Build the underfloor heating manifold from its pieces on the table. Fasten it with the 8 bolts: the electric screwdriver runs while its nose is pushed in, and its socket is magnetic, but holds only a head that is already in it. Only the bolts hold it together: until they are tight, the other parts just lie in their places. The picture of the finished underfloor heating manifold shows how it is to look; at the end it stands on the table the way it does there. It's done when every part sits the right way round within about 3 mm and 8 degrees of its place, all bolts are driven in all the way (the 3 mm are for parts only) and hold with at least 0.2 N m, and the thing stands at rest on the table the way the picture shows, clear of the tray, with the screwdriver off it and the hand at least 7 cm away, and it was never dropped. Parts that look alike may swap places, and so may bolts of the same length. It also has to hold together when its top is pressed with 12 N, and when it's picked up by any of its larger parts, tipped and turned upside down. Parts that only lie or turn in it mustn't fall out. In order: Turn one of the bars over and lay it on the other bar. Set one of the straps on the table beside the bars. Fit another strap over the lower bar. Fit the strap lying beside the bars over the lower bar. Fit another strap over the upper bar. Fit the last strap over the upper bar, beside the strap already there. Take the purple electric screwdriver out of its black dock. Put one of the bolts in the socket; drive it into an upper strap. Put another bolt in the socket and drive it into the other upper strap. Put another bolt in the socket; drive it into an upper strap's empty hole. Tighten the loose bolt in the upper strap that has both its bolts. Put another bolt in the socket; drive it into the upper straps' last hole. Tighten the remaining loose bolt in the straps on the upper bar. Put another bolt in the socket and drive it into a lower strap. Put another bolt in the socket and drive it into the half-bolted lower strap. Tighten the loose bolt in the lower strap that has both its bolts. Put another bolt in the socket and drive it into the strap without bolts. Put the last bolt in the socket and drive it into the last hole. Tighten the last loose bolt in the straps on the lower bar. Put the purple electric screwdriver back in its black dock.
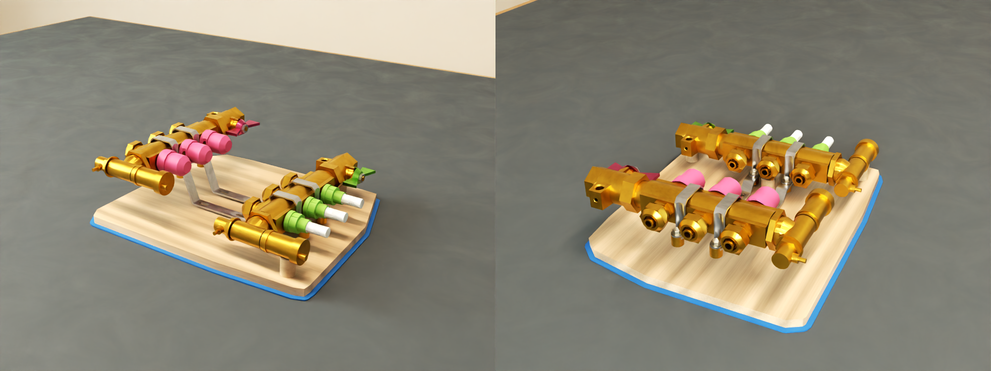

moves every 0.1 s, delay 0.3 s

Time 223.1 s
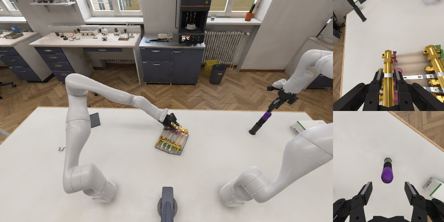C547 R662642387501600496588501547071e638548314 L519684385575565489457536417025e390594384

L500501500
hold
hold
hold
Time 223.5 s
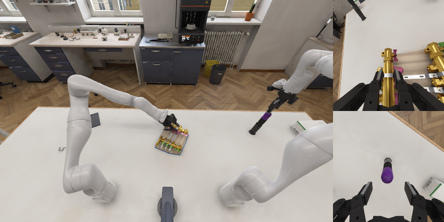C547 R662642387501600496588501547071e638548314 L520686386575565489457536417025e391596385

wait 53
L500500500500500500515
hold
hold
hold
hold
L500498499
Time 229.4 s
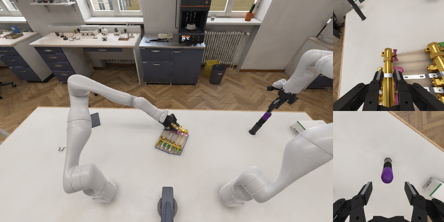C547 R662642387501600496588501547071e638548314 L520686386575565489457536417035e391596385

L498494498
L493488496498498500500
L486483495495494502504
L476483493489488504500
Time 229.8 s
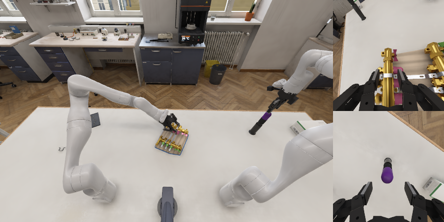C547 R662642387501600496588501547071e638548314 L520686386575565489457536417041e391595385

L467484492484482506500
L458491493481477507500
L455494492479474507500
L451498493477472508500
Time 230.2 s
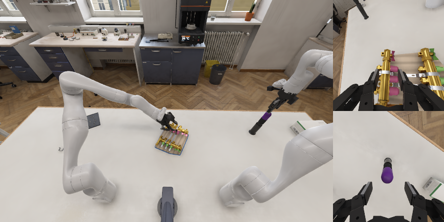C547 R662642387501600496588501547071e638548314 L514679383574566491464527411045e387587379

L451498494478472507500
L451500493479471507500
L452502493479470506500
L452502493480470506500
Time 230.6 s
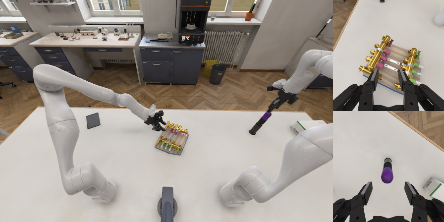C547 R662642387501600496588501547071e638548314 L494676380569572497500496400045e379571365

L451502494481469505500
L452501492482469505500
L453502492482468504500
L453502492483468503500
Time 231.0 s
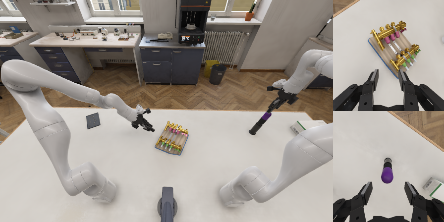C547 R662642387501600496588501547071e638548314 L473677377562579503544468416045e373559349

L452502492484467503500
L452501491484467503500
L452501492485467502500
L451502492486466501500
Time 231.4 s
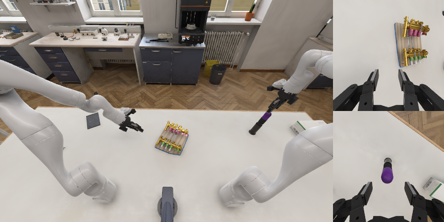C547 R662642387501600496588501547071e638548314 L453677374554583509578454457045e372550333

L451503492486466501500
L451503492487466500500
L451503493488466500500
L451504493489465499500
